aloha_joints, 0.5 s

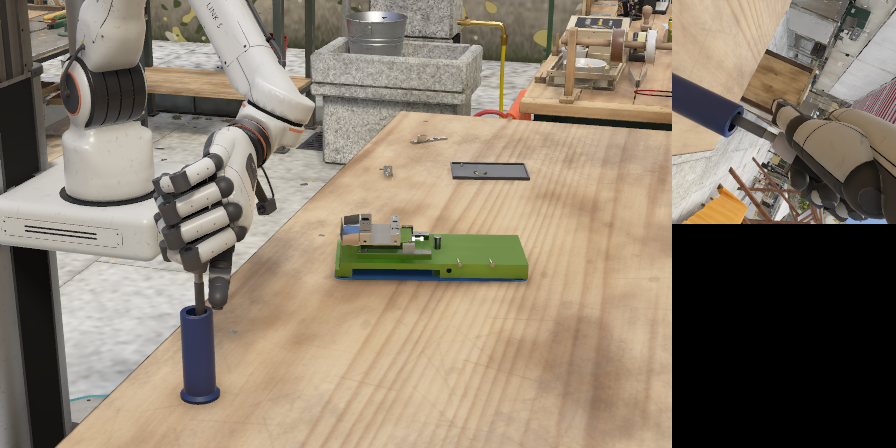R joints 35 22 111 -117 70 31, 384 -546 955, -69 -66 -29, 70 -71 -5, 0, tips 86 138 112, 31 70 121, 7 60 102, -16 58 93, -42 72 108. Torso joints 412. Base. Camera 948 -1615 1415, -27 90 -34, 96 29 0
[0.617, 0.384, 1.946, -2.048, 1.223, 0.534, 0.00, 0.086, 0.138, 0.112, 0.031, 0.070, 0.121, 0.007, 0.060, 0.102, -0.016, 0.058, 0.093, -0.042, 0.072, 0.108, 0.412, 0.000, 0.000, 0.000]

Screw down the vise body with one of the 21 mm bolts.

[0.621, 0.291, 1.909, -1.966, 1.199, 0.403, 0.00, 0.078, 0.142, 0.111, 0.031, 0.066, 0.116, 0.007, 0.059, 0.096, -0.017, 0.058, 0.090, -0.041, 0.070, 0.107, 0.412, 0.000, 0.000, 0.000]
